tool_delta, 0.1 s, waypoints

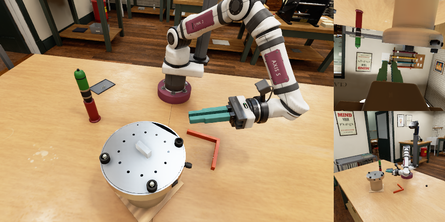R 84 315 312, -98 17 -4, 4 2 -100, 8. Camera 552, 3 69 72, 100 -5 0

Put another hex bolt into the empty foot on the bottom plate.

R498512509500500500492
